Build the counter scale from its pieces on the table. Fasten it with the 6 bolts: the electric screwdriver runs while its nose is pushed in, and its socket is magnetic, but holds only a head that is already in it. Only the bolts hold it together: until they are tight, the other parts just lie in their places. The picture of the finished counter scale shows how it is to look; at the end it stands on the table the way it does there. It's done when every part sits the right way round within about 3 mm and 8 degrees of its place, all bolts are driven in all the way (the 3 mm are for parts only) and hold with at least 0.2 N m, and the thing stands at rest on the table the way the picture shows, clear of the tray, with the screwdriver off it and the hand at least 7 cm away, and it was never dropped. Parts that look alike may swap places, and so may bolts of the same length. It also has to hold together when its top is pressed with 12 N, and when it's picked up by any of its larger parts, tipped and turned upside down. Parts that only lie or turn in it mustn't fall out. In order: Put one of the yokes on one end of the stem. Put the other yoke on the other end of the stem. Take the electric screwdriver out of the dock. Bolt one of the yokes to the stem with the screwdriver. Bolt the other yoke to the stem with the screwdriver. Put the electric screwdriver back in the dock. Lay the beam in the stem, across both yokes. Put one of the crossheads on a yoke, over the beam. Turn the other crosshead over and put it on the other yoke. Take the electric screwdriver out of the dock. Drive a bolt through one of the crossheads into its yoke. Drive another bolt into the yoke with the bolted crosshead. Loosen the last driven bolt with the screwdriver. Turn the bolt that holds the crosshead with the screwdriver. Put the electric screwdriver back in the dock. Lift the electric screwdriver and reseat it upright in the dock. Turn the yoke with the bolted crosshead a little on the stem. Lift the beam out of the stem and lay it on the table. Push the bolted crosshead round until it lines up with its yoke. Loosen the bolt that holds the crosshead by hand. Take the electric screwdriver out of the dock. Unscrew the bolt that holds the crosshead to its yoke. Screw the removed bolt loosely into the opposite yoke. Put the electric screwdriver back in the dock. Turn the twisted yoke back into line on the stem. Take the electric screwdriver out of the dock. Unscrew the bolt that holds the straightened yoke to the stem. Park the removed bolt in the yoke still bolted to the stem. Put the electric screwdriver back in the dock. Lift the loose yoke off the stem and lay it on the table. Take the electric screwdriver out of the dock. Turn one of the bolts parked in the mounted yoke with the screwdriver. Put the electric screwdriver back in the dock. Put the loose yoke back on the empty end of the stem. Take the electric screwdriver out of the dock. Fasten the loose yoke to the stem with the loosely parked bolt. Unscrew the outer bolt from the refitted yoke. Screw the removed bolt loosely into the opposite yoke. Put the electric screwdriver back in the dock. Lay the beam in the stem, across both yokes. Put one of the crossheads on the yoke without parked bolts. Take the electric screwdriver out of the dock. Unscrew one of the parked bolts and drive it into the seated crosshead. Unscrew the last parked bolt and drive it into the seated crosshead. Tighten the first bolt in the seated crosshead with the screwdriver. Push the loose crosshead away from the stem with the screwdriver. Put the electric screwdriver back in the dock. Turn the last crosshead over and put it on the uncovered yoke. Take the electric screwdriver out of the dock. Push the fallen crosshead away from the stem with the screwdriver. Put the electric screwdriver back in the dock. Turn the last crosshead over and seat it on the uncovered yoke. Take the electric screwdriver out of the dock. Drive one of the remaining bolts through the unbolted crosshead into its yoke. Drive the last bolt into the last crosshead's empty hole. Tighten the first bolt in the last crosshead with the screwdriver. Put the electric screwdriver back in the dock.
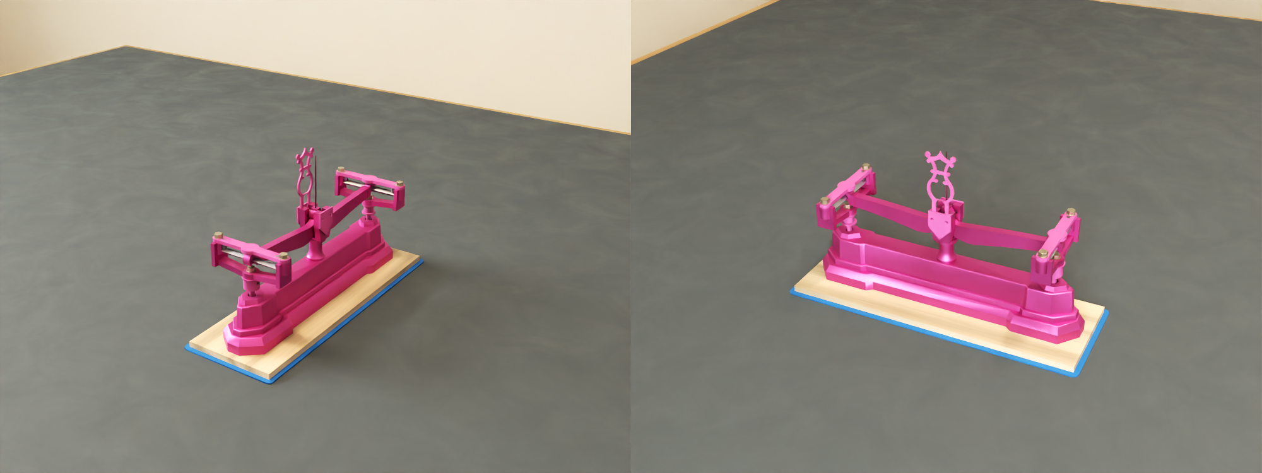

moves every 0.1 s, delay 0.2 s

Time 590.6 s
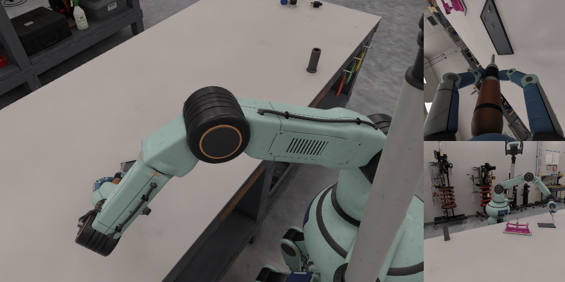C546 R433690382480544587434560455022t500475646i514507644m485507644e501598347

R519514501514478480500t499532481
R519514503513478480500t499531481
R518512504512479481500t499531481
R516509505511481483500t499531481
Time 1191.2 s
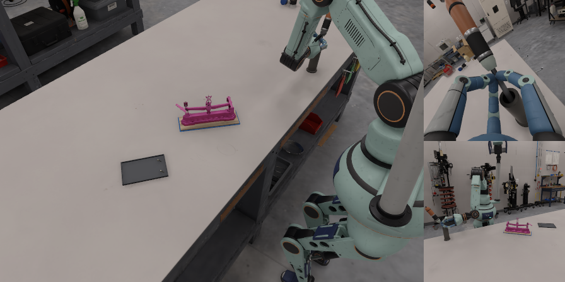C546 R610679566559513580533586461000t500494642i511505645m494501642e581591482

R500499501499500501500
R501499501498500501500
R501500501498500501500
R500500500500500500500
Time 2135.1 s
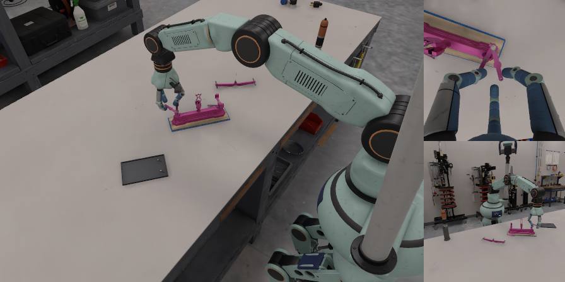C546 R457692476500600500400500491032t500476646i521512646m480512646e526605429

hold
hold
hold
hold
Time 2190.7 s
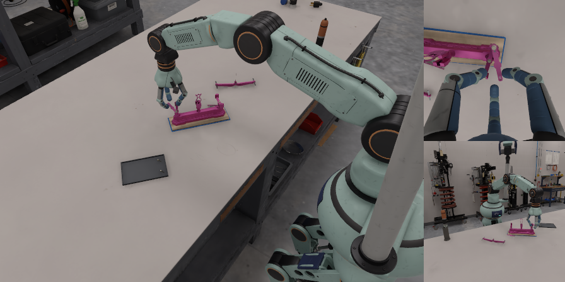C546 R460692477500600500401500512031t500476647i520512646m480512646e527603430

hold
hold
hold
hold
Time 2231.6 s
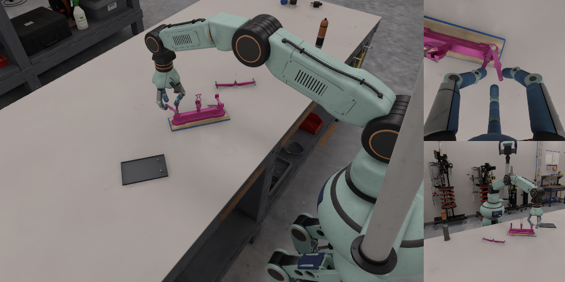C546 R458692476500600500400500497032t500476646i521512647m480512646e527604430

hold
Rt500501500
hold
Ri500499500
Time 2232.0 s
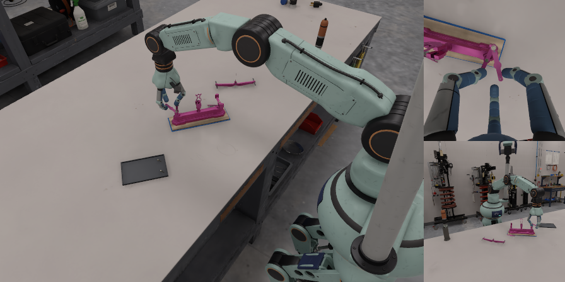C546 R458692476500600500400500497032t500476646i520512647m480512646e527604430

Ri501500500
hold
hold
R500500501500501500500
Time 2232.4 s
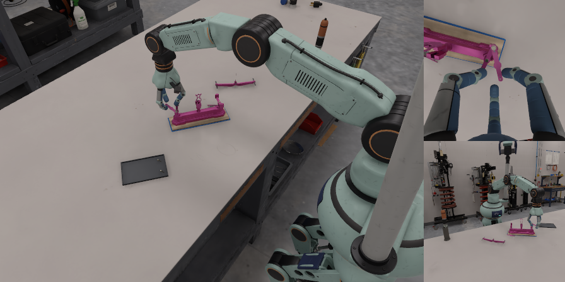C546 R458692476500600500400500497032t500476646i521512647m480512646e527604430

hold
R501500501501501500500i499500500
Rt500500501
hold
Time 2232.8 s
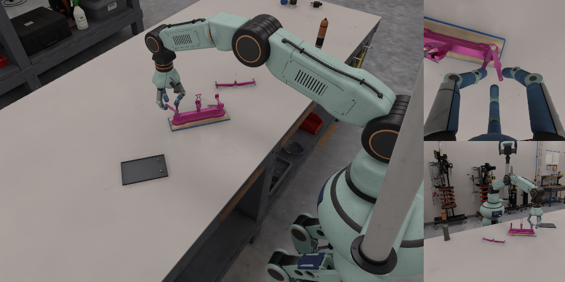C546 R458692476500600500400500498032t500476646i521512647m480512646e527604429

R500500501
hold
hold
hold
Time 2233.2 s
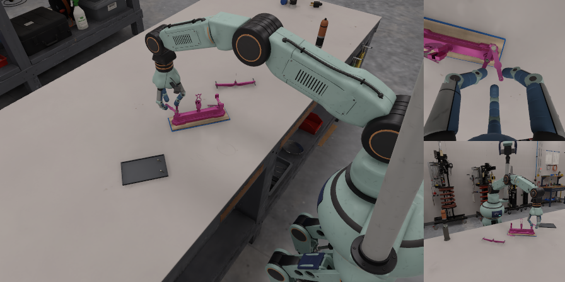C546 R458692476500600500400500499032t500477647i521512647m480512646e527604429

Rt500499500
hold
hold
hold
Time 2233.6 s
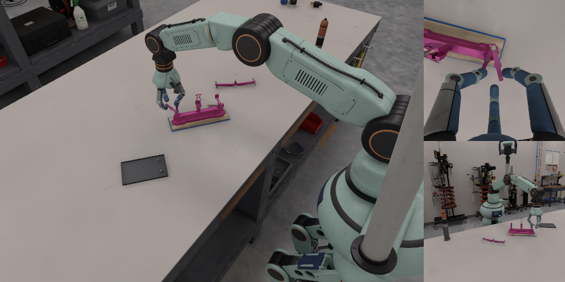C546 R458692476500600500400500499032t500477647i521512647m480512646e527604429

Rt500499500
hold
hold
Rt500499500
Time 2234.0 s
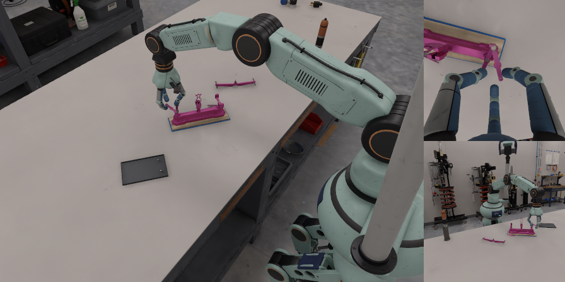C546 R458692476500600500400500499032t500476647i521512647m480512646e527604429

hold
hold
Rt500499500
hold
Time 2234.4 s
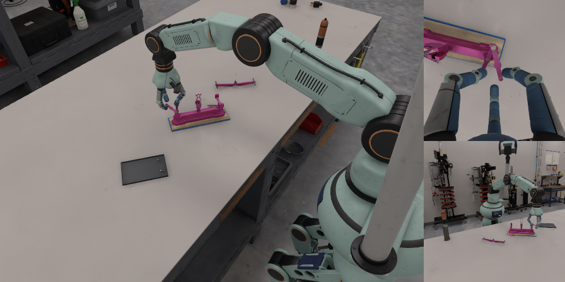C546 R458692476500600500400500499032t500476647i521512647m480512646e527604429

hold
hold
hold
R501500501500500500500
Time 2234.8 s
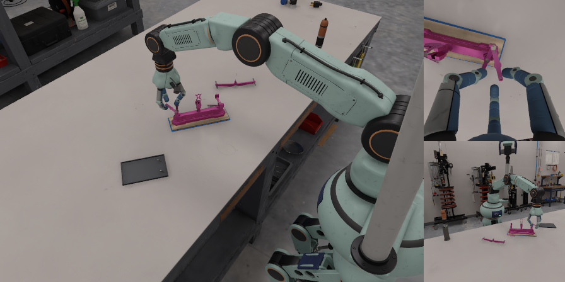C546 R458692476500600500400500499032t500476646i521512647m480512646e527604429

R501500501500501500500
hold
R501500501500501500500
hold
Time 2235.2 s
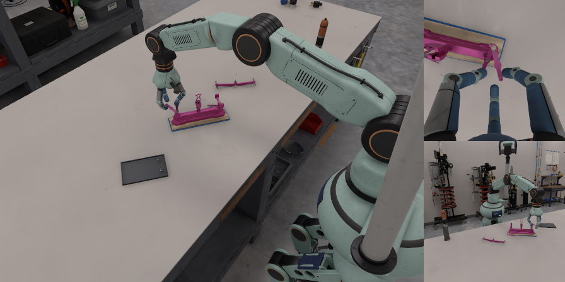C546 R458692476500600500400500500032t500476646i521512647m480512646e527604429

hold
hold
hold
hold
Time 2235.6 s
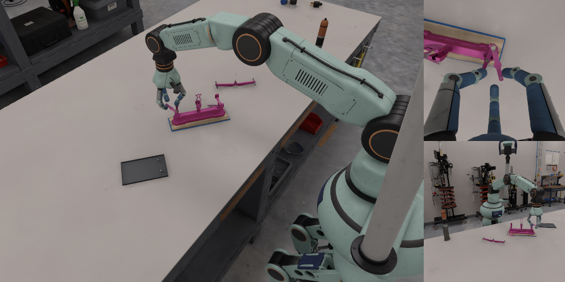C546 R458692477500600500400500501032t500476646i521512647m480512646e527604429

hold
Ri500499499
Rt500498501
hold
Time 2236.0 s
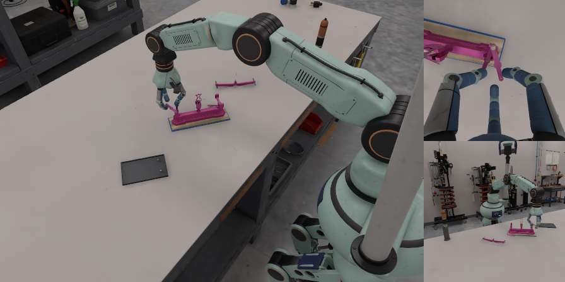C546 R458692477500600500400500501032t500476646i521512647m480512646e527604429

hold
Ri499499500
hold
hold
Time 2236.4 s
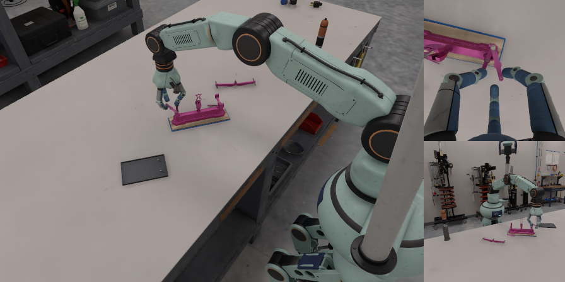C546 R458692477500600500400500501032t500476647i521512646m480512646e527604429

hold
Rt500499501
hold
hold
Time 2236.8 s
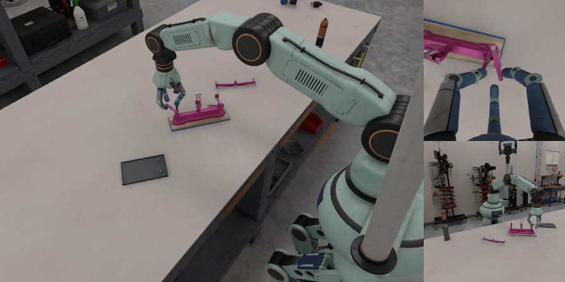C546 R458692477500600500400500501032t500476647i521512646m480512646e527604429

Ri499500500
hold
Rt500498500
hold
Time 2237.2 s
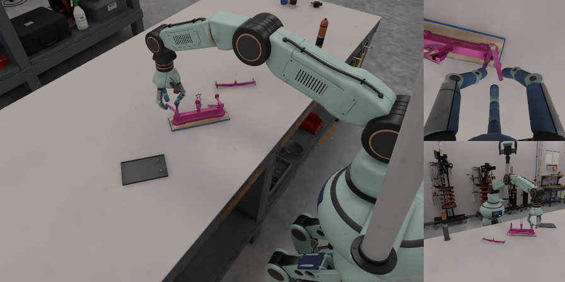C546 R458692477500600500400500501032t500476647i521512646m480512646e527604429

hold
R501501501500501500500
hold
R501500501500501500500
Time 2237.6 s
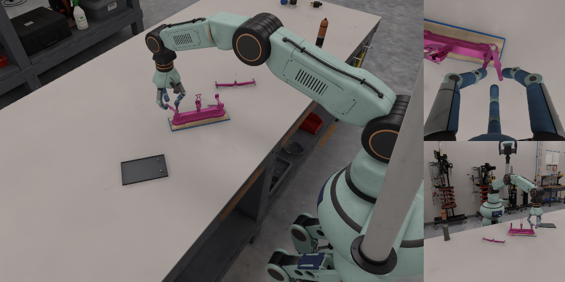C546 R458692477500600500400500501032t500476647i521512647m480512646e527604429

R501500501
hold
Ri499499500
hold
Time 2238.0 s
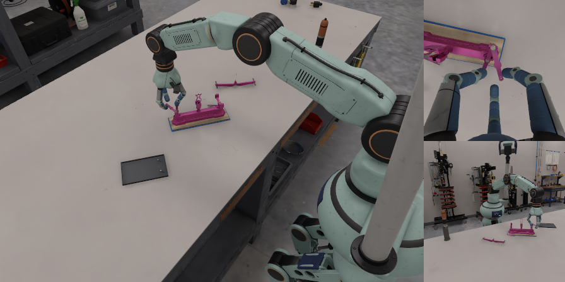C546 R458692477500600500400500503032t500476647i521512647m480512646e527603430

hold
Rt500499500
hold
hold
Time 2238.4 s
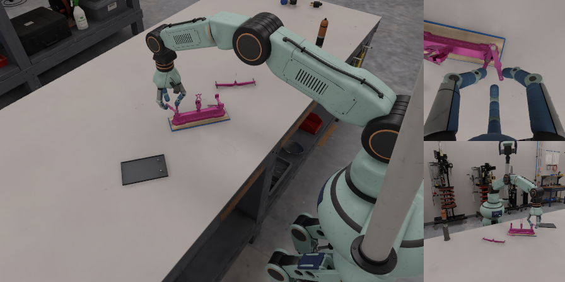C546 R458692477500600500400500503032t500476647i521512647m480512646e527603430

hold
hold
hold
Rt500500501
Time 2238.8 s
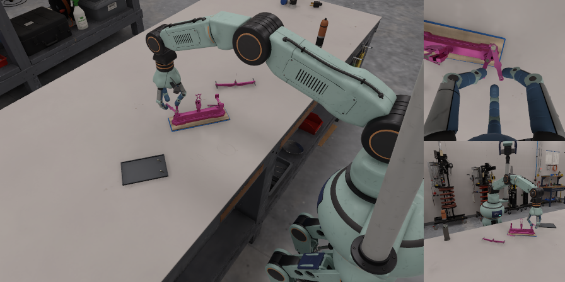C546 R458692477500600500400500503032t500476646i521512647m480512646e527603430

hold
hold
hold
hold
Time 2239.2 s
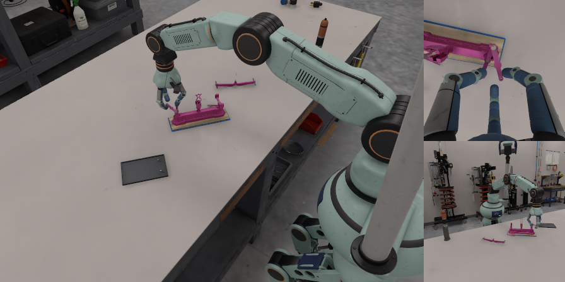C546 R458692477500600500400500503032t500476647i521512647m480512646e527603430

R501501501500500500500i500499499
hold
hold
Rt500499499
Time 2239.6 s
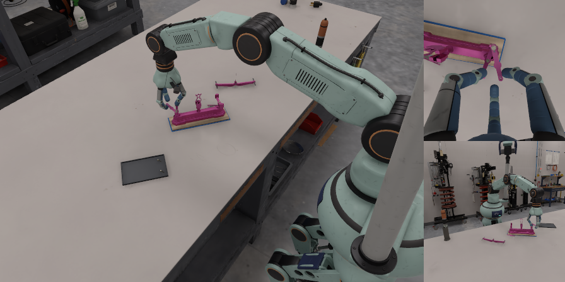C546 R458692477500600500400500503031t500476647i521512647m480512646e527603430

hold
Rt500499500
R500500501500500500500
R500500501500501500500i499499500
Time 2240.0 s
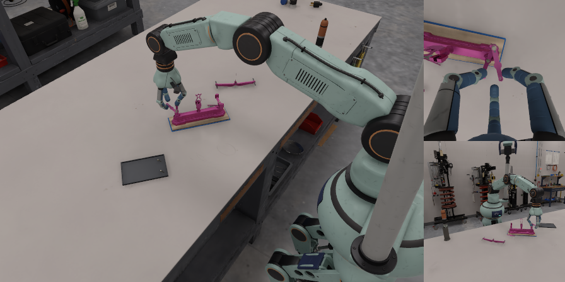C546 R459692477500600500400500503032t500476646i521512646m480512646e527603430

R501500501
R501500501500501500500i499500500
hold
hold
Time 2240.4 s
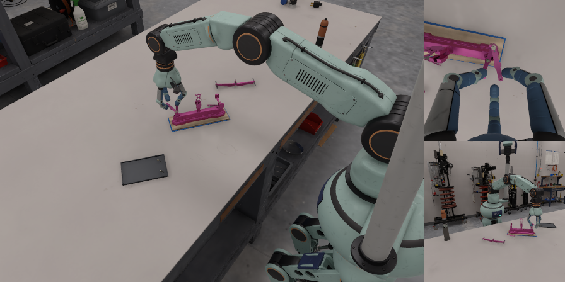C546 R459692477500600500400500504032t500476646i521512646m480512646e527603430

hold
hold
hold
hold
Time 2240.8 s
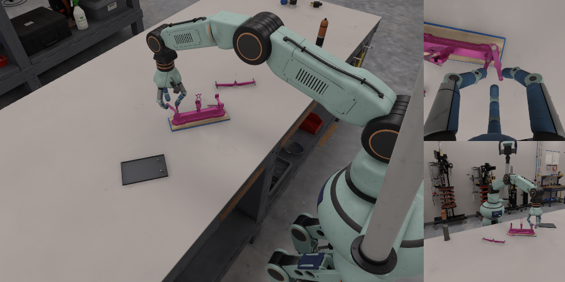C546 R459692477500600500400500505032t500476646i521512646m480512646e527603430

hold
hold
hold
hold
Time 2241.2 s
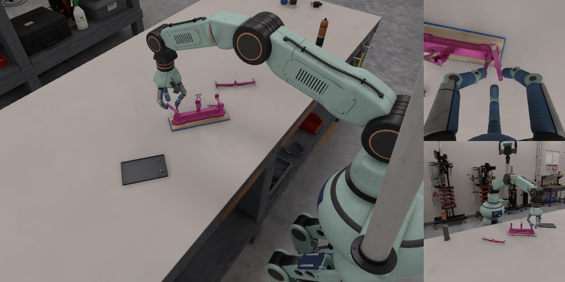C546 R459692477500600500400500505032t500476646i521512646m480512646e527603430

hold
hold
hold
Rt500500501
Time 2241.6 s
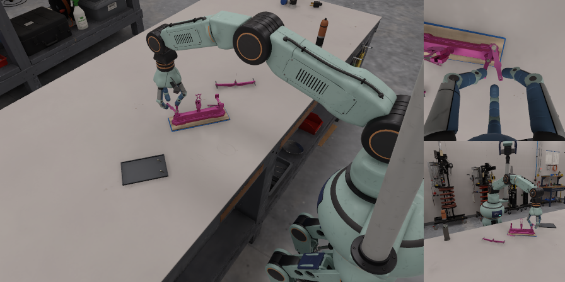C546 R459692477500600500400500505032t500476646i521512646m480512646e527603430

Ri500500501
Ri500500501
R500501501i500499500
Ri500500499
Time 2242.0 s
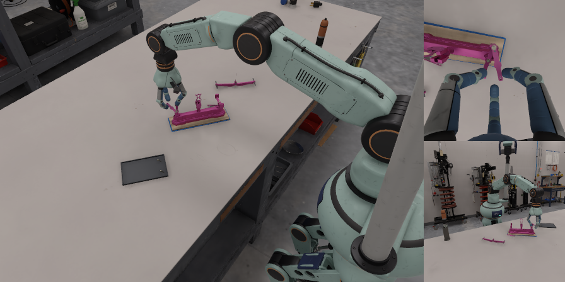C546 R459692477500600500400500505032t500476647i521512647m480512646e527603430

hold
hold
hold
Rt500499499
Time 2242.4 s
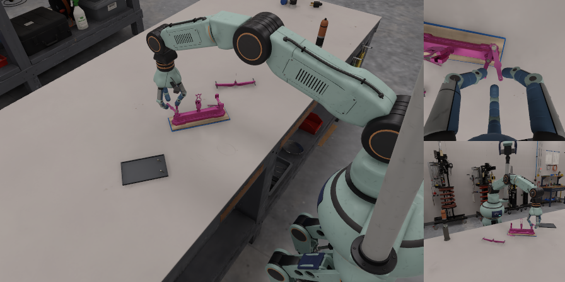C546 R459692477500600500400500505032t500476647i521512646m480512646e527603430

R500501501500500500500
R501501501500501500500
hold
R500500501500501500500
